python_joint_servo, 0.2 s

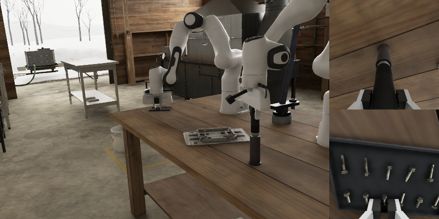R joints -67 31 18 135 -31 18 -80, 412 -701 16, 0 0 -100, -85 53 0, 9. L joints 11 -9 -6 151 -2 38 -13, 481 319 199, 0 1 -100, -35 -94 0, 32. Camera 1281 1202 523, -42 -87 -24, -89 45 -6
right.servo_j([-1.177, 0.536, 0.321, 2.355, -0.543, 0.316, -1.392])
right.gripper.move(0.009)
left.servo_j([0.193, -0.149, -0.099, 2.630, -0.033, 0.660, -0.232])
left.gripper.move(0.032)

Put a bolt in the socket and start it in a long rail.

right.servo_j([-1.178, 0.536, 0.322, 2.354, -0.544, 0.316, -1.394])
right.gripper.move(0.000)
left.servo_j([0.194, -0.149, -0.100, 2.630, -0.029, 0.662, -0.235])
left.gripper.move(0.000)
